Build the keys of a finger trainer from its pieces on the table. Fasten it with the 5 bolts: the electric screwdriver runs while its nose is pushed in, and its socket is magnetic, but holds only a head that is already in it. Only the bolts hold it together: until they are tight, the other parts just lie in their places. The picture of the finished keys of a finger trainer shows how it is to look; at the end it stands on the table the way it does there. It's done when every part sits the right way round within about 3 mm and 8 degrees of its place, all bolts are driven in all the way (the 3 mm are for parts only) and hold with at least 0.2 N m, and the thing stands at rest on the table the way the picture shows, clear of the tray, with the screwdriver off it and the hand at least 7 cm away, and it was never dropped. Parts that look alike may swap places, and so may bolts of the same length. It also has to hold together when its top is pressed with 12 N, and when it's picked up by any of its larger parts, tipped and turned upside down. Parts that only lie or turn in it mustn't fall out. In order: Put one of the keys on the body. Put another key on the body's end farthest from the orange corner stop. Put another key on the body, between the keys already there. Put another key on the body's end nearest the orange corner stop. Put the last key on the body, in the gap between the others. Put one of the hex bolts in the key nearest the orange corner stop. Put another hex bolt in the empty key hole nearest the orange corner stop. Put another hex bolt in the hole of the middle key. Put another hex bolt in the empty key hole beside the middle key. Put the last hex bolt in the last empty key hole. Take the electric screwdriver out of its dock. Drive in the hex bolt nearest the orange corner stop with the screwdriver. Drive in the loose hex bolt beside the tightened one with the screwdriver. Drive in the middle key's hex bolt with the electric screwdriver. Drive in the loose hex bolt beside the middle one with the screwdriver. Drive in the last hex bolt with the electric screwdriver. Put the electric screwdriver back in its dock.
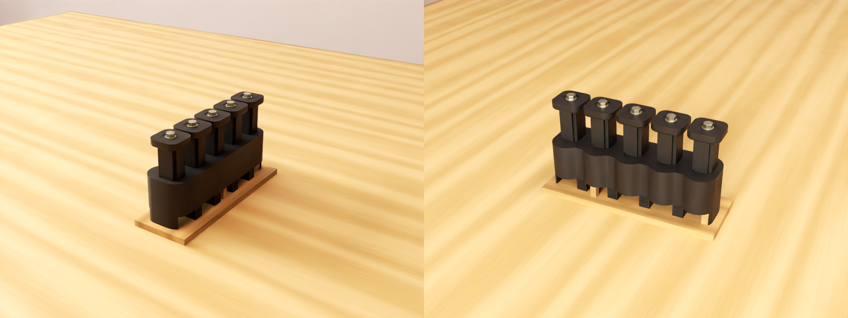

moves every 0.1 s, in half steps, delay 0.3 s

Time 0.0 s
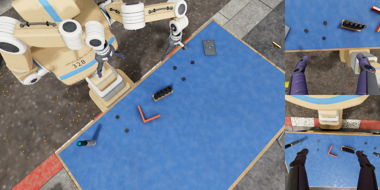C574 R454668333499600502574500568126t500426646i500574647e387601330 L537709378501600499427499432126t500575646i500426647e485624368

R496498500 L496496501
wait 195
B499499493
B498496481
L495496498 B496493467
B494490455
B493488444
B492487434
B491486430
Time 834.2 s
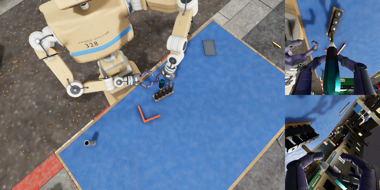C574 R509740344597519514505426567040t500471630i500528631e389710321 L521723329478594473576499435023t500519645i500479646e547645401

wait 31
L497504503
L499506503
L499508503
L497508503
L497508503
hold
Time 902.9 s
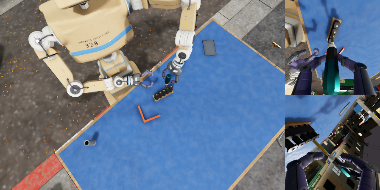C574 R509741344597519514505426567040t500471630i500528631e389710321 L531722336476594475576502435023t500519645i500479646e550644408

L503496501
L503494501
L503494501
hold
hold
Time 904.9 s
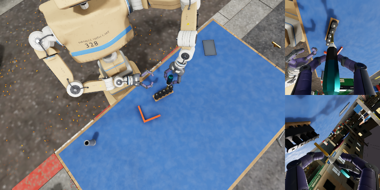C574 R509741344597519514505426567040t500471630i500528631e389710321 L533719334476594474576502435023t500519645i500479646e549643407

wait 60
L504498500
L515500500
L520502501
L520504501
L511506500
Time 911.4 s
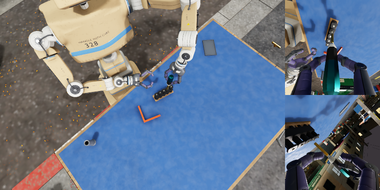C574 R509740344597519514505426567040t500471630i500528631e389710321 L534720334476594474576502435023t500519645i500479646e549643407

L503508501
L497506503
L495504504
L493502503
L493498503
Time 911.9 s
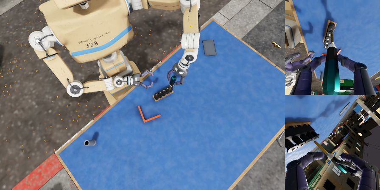C574 R509740344597519514505426567040t500471630i500528631e389710321 L538722334476594475576502435023t500519645i500479646e550645406

L491496504
L491494506
L493494505
hold
L496494501
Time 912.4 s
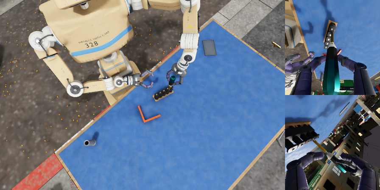C574 R509741344597519514505426567040t500471630i500528631e389710321 L537724334476594474576502435023t500519645i500479646e550646407

L498492501
L498486501
L498482501
L492480501
L484482502
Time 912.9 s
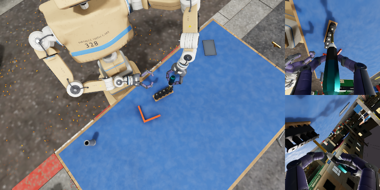C574 R509741344597519514505426567040t500471630i500528631e389710321 L537723334476594474576502435023t500519645i500479646e550646407

L479484502
L479488502
L486492501
hold
hold
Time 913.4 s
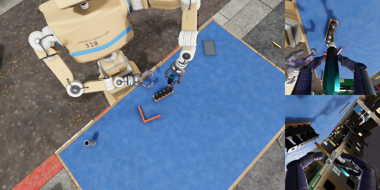C574 R509740344597519514505426567040t500471630i500528631e389710321 L534720334476594474576502435023t500519645i500479646e550644407

hold
hold
hold
hold
hold
L496494501
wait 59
L498498507
L501500513
L505500517
L505498517
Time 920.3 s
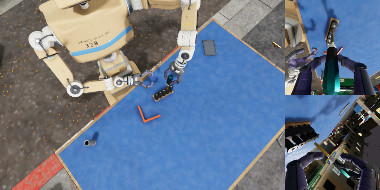C574 R509741344597519514505426567040t500471630i500528631e389710321 L533720334476594474576502435023t500519645i500479646e550644407

L505500517
L503500518
L501502513
L498506507
L499506503
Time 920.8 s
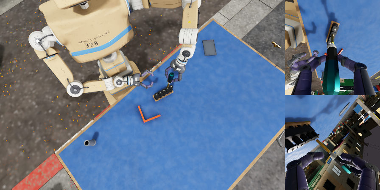C574 R509740344597519514505426567040t500471630i500528631e389710321 L535721338476594474576502435023t500519645i500479646e551645411

L498504501
L497500499
L495498498
L495496498
L497496497
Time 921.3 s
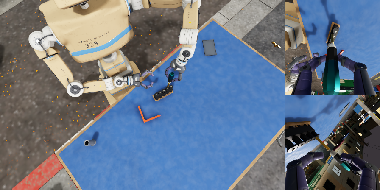C574 R509741344597519514505426567040t500471630i500528631e389710321 L536723340476594474576502435023t500519645i500479646e552646412

L497496497
hold
L496494501
L497492503
L497486503
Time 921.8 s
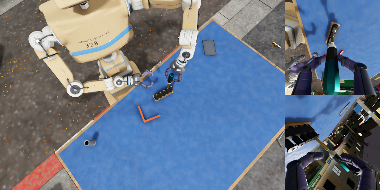C574 R509741344597519514505426567040t500471630i500528631e389710321 L535724338476594475576502435023t500519645i500479646e552646411

L497482503
L495480498
L489482489
L486484482
L486486480
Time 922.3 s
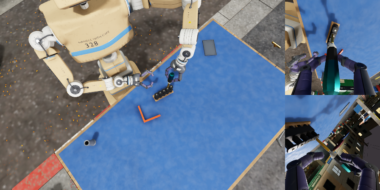C574 R509740344597519514505426567040t500471630i500528631e389710321 L535722339476594474576502435023t500519645i500479646e552645411

L490490487
hold
hold
hold
hold
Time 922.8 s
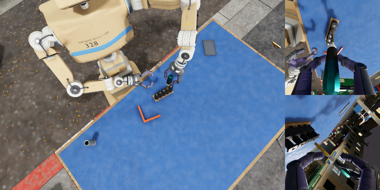C574 R509741344597519514505426567040t500471630i500528631e389710321 L533719334476594475576502435023t500519645i500479646e550644407

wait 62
L497494503
L500494506
L504496509
L504506509e501500502
L503512507
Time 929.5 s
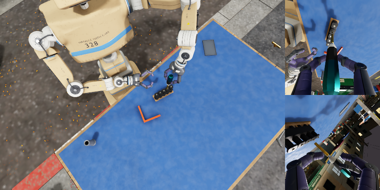C574 R509741344597519514505426567040t500471630i500528631e389710321 L533719335476594474576502435023t500519645i500479646e550644407

L501508504
L499504503
L496500501
L496498501
hold
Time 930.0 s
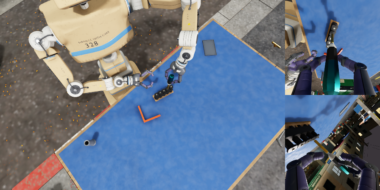C574 R509741344597519514505426567040t500471630i500528631e389710321 L535722336476594474576502435023t500519645i500479646e550644409

hold
hold
hold
hold
hold
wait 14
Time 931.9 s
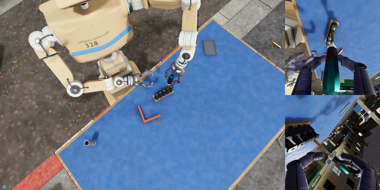C574 R509740344597519514505426567040t500471630i500528631e389710321 L535722336476594474576502435023t500519645i500479646e551645409

hold
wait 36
L496498501
L498500501
L498502501
L498506501
